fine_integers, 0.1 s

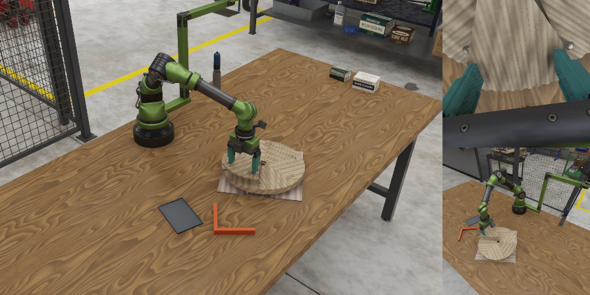R 473 -1 92, -1 1 -100, 100 9 -1, 89. Camera 1272 -1065 1079, -53 63 -57, 76 65 2
47322,-102,9189,-21127,-23093,1,8876

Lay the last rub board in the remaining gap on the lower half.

47530,-1854,8228,-22273,-21978,-2,9335
